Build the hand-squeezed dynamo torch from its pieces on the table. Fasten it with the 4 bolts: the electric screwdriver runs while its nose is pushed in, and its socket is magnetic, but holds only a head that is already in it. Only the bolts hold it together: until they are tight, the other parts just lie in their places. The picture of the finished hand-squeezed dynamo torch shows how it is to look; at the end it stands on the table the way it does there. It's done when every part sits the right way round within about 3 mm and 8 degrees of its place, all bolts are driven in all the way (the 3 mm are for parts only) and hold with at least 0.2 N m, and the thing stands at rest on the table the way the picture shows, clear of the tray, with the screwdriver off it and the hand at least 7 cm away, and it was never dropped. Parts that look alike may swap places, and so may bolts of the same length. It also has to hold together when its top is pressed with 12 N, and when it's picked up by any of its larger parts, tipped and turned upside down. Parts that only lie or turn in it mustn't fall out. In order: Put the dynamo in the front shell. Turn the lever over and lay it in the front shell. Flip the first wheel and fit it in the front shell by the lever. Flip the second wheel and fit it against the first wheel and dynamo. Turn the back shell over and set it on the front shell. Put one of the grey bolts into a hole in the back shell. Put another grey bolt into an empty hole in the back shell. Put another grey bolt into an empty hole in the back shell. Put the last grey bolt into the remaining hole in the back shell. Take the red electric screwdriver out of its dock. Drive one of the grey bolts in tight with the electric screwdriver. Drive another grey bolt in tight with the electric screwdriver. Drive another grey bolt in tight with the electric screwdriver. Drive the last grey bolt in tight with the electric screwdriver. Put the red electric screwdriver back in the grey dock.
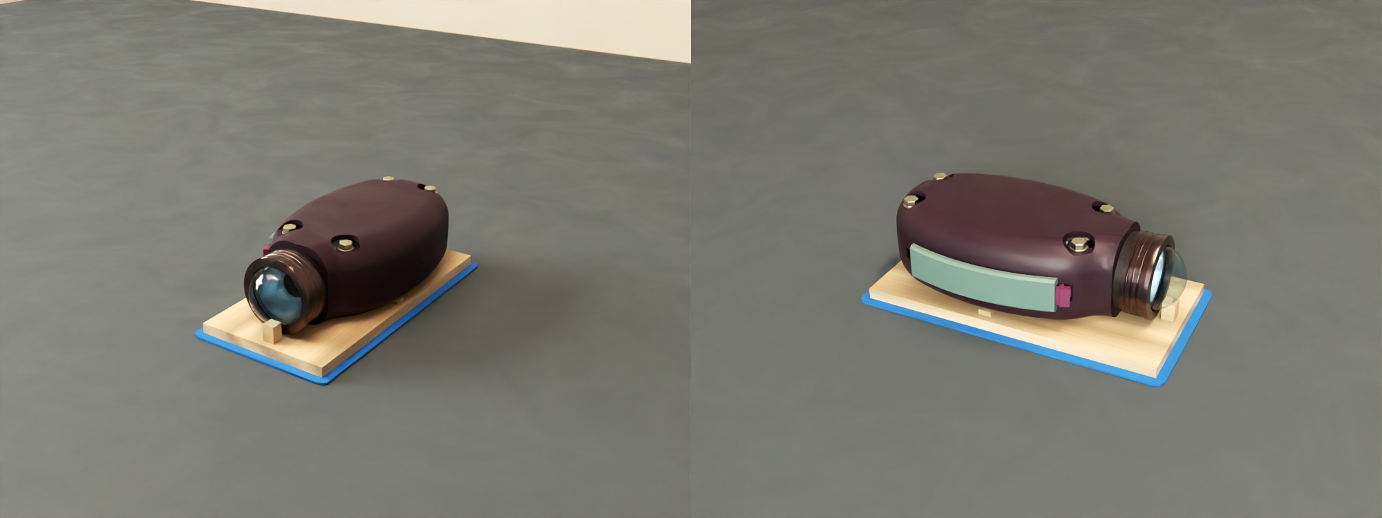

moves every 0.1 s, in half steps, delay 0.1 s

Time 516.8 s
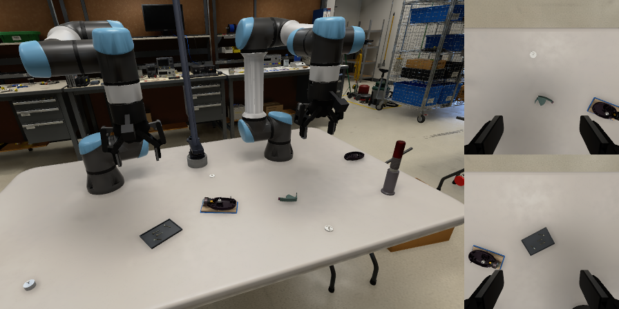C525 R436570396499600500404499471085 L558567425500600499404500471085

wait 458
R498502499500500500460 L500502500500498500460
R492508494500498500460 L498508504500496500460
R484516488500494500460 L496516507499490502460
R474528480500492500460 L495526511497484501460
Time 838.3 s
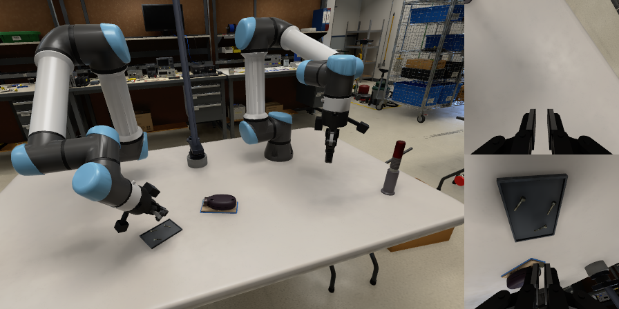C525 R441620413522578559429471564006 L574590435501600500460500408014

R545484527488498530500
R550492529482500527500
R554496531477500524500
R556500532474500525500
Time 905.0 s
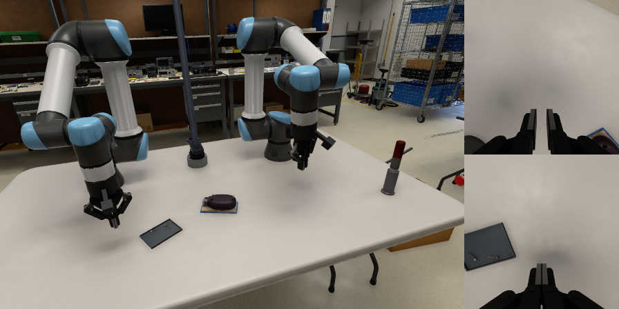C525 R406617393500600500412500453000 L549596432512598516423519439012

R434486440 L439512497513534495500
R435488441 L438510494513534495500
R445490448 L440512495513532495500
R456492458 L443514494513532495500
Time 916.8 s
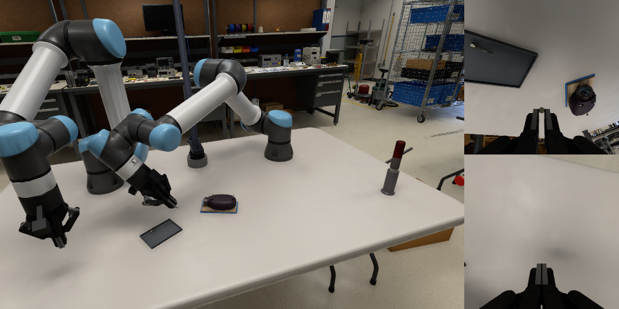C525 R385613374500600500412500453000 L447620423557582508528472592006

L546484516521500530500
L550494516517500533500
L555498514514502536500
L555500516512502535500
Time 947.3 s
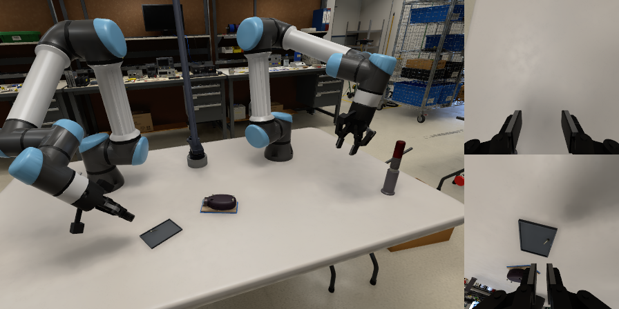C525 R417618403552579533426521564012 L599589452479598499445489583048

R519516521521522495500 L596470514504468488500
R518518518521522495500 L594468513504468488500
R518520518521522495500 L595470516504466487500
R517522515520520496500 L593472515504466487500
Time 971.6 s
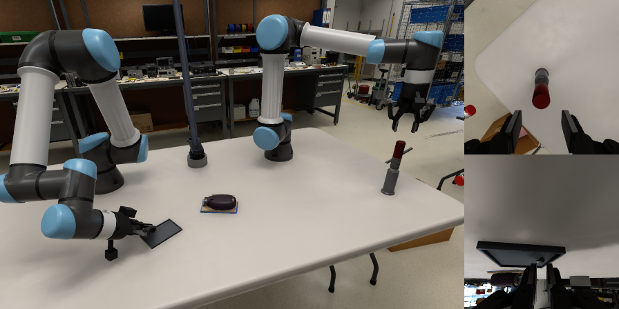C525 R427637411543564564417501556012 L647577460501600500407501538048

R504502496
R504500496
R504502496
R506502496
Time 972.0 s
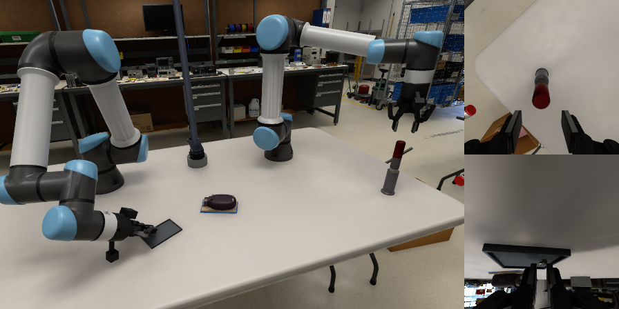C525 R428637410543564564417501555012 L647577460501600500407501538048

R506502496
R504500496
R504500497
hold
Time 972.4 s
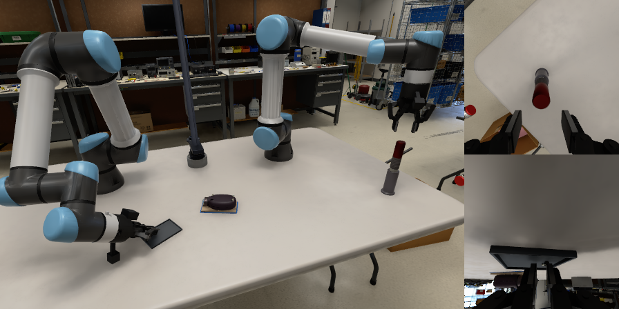C525 R429638409543564564417500555012 L647577460501600500407501538048

hold
hold
hold
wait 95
R500500500500500500503
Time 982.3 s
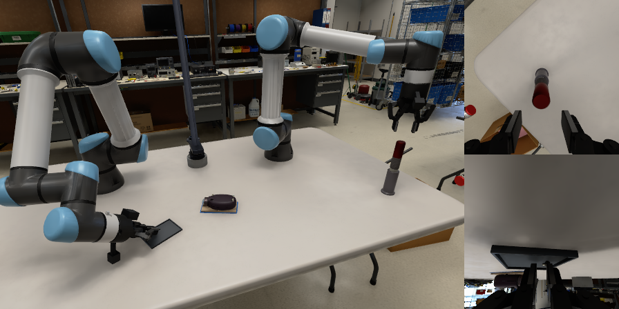C525 R429638409543564564417501555012 L647577460501600500407501538048

R499498502500504500500
R497494501500510500495
R496488503500516500500
R494484504499522502500
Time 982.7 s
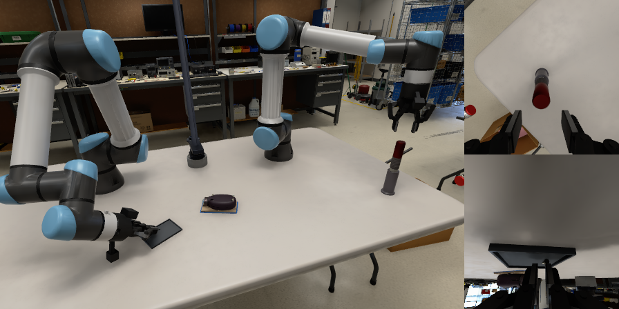C525 R429636409547564561421500561010 L647577460501600500407501538048

R496484504499524502500
R496486504500522500500
R496490503501516498500
R497494501500510500500
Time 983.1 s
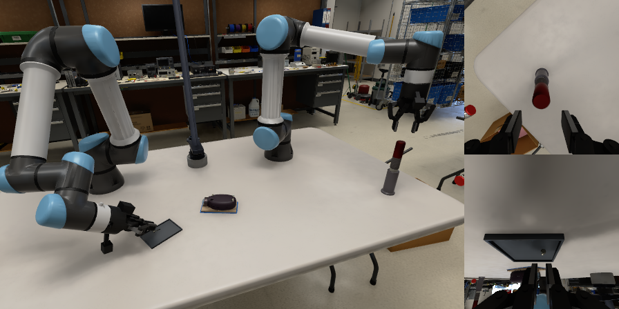C525 R428633410556564553431500573010 L647577460501600500407501538048

hold
R500498500
hold
hold
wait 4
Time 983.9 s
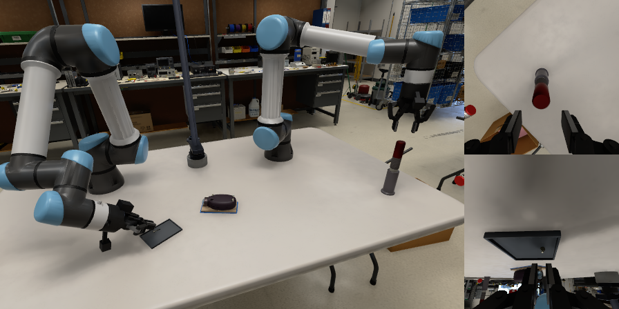C525 R428633410556565552433500574010 L647577460501600500407501538048

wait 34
R500502500
R501504503
R503510504
R504516504501500498500
R503518504
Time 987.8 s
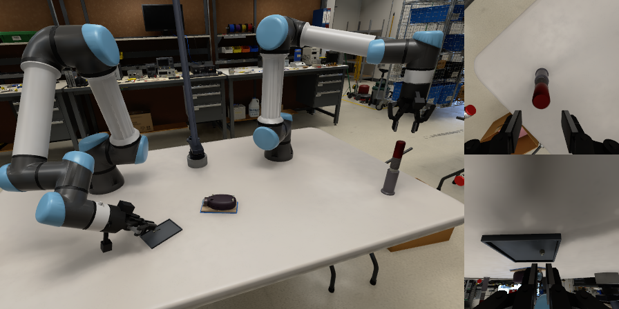C525 R428635411557564552432500574010 L647577460501600500407501538048

R503516504
R503512504
R502508501
R500506500
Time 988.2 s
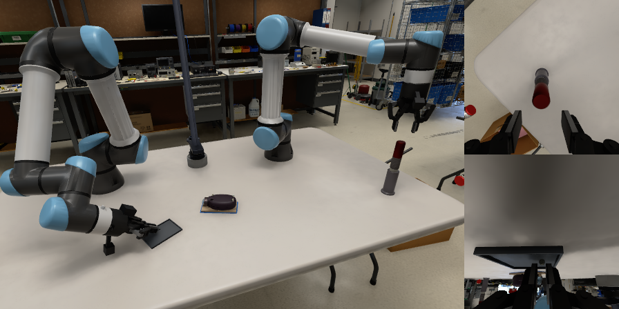C525 R429638411557564552432500574010 L647577460501600500407501538048

R500504500
R500502500500500500490
R500502500
hold
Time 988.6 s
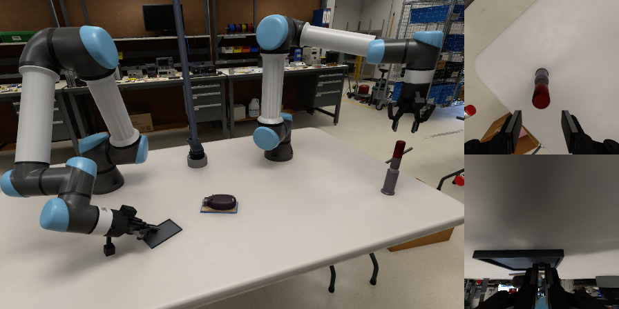C525 R429638411557564552432500574006 L647577460501600500407501538048

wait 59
R500500500
R500494500
R501488503498498499500
R503480504495494497500
R504476504492488494500
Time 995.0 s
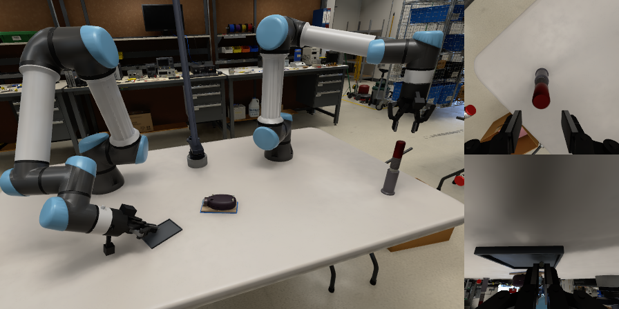C525 R429637411557564552432501573006 L647577460501600500407501538048

R505472503489482490500
R506472505486478488500
R511476505480476486500
R513480506479474483500
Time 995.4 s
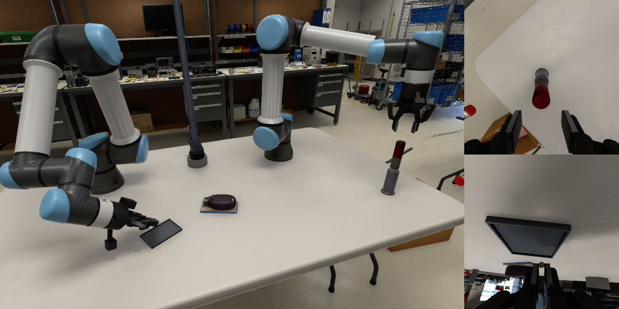C525 R430631412554565553423513562006 L647577460501600500407501538048

R511480505481474484500
R509478504480474486500
R511480505478472485500
R513480506478472485500
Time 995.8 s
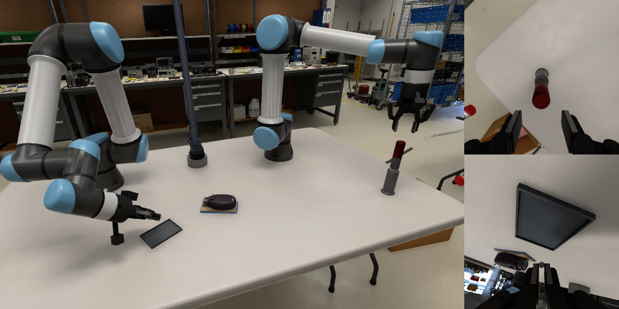C525 R433626414551567553415531542006 L647577460501600500407501538048

R510480507481472484500
R510478507479472483500
R512478508479472483500
R512480508480474486500
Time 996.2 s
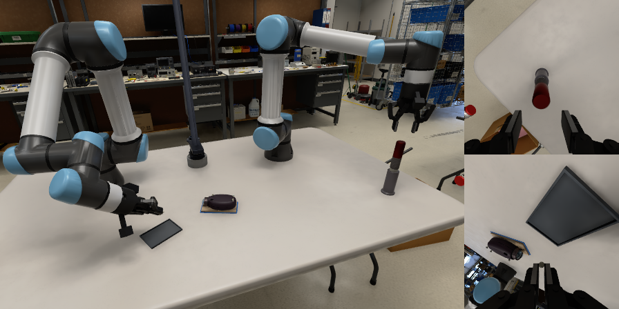C525 R435622415549569553413545521006 L647577460501600500407501538048

R512482508480474486500
R513484509481472484500
R516490508481472484500
R518494509481472484500
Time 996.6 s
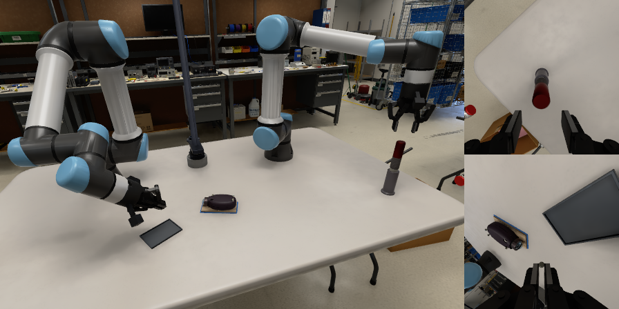C525 R438618417546572552418557493006 L647577460501600500407501538048

R519496512481472484500
R520496514484470483500
R521498512484470483500
R521500511484472483500
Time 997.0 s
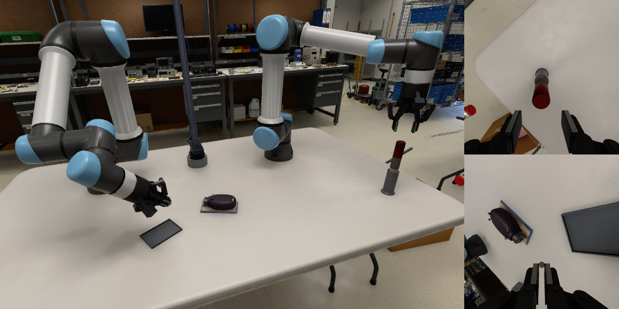C525 R442617420543573552431564467006 L647577460501600500407501538048

R521500512483472485500
R521500512483472485500
R521500512484470483500
R521500512484470483500
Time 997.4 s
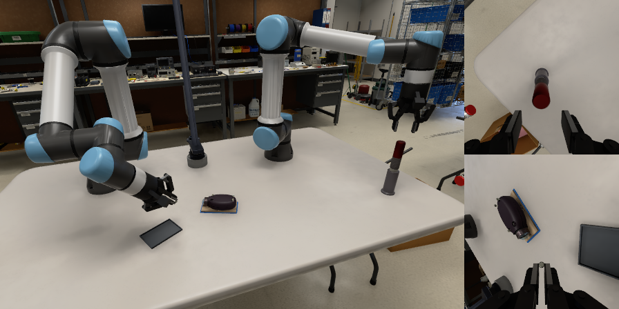C525 R446617422541575552446566448006 L647577460501600500407501538048

R521498512483472485500
R521498512481472484500
R521500512482472482500
R520502514484472483500
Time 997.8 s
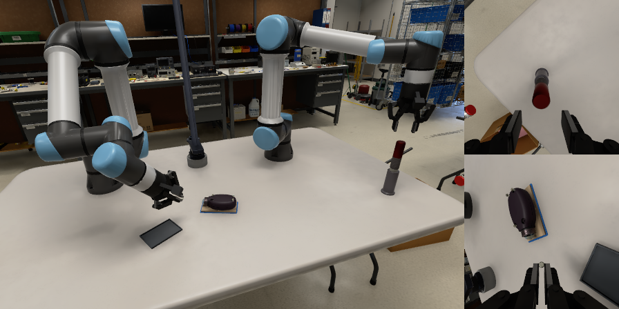C525 R450617425539577551468563430006 L647577460501600500407501538048

R521502512483470485500
R522500513483470485500
R523500512484472483500
R521500512484472483500
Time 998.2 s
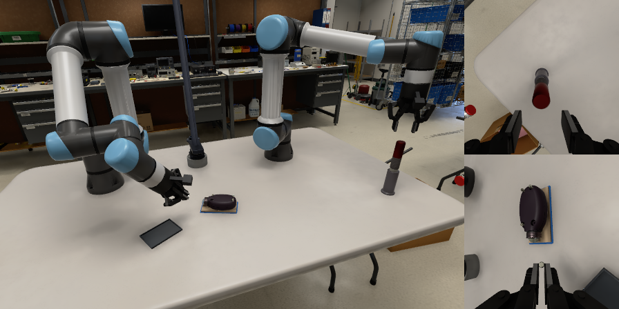C525 R456617429537579550496555416006 L647577460501600500407501538048

R521500512483470485500
R521500512483472485500
R521500512484472483500
R521500512484470483500
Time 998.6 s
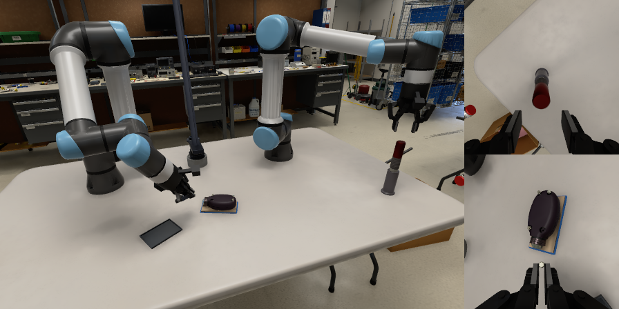C525 R459617431536580548518545412006 L647577460501600500407501538048

R520500514483470485500
R521502512484470483500
R521504512484470483500
R521504512484470483500
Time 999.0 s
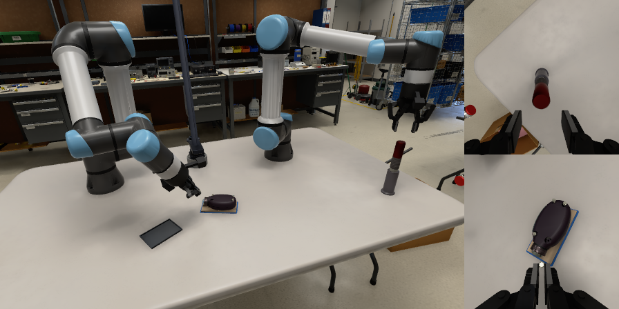C525 R464618434535582546545528415006 L647577460501600500407501538048

R521504512485470486500
R519506512485470486500
R519506512486470484500
R519508512486472484500
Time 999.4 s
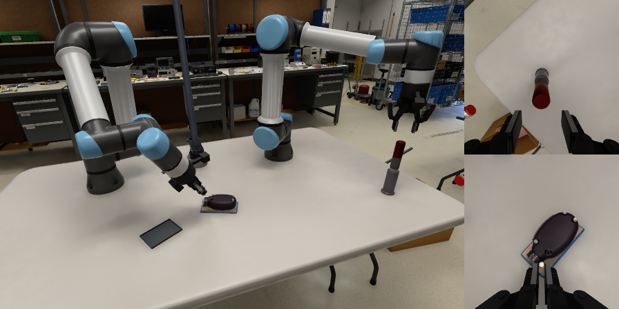C525 R468619437534583544566513426006 L647577460501600500407501538048

R517512511487474487500
R513516509489480490500
R510520507495486493500
R505520503496492496500
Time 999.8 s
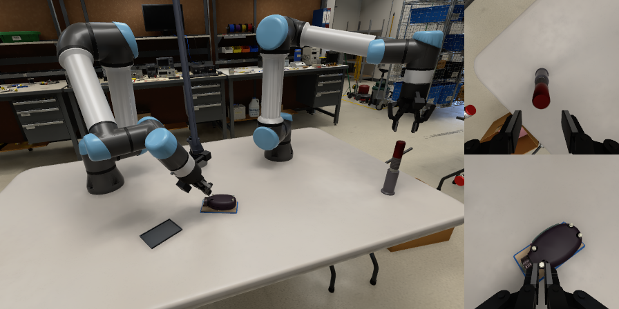C525 R472622439534584543579500438006 L647577460501600500407501538048

R502516501
R500510500
hold
hold
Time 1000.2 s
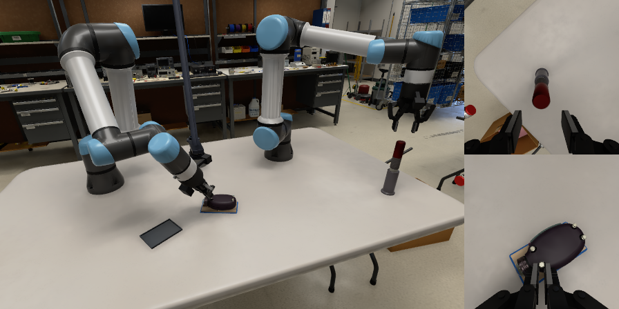C525 R472625439534584543580498440006 L647577460501600500407501538048

R500500500500498500500
hold
hold
hold
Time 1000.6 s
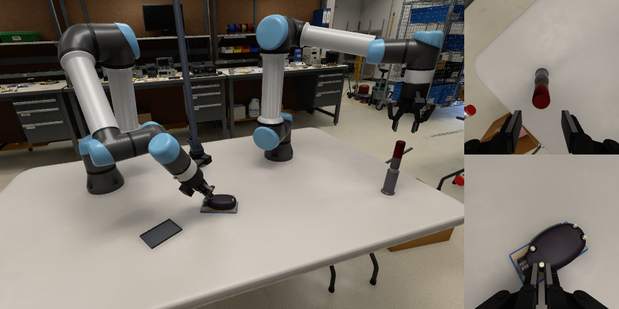C525 R472625439533584543581498441006 L647577460501600500407501538048

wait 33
R501500498500498500500
R502500496502492501500
R503502495504488500500
R503504495504488500500
R502506496502492501500
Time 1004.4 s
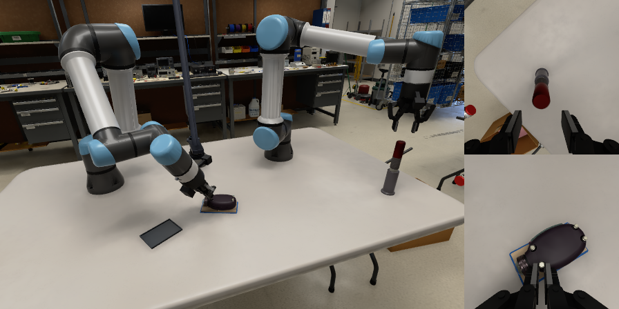C525 R473625438531583546583499445006 L647577460501600500407501538048

R500508500
R500508500
R500506500
R500504500
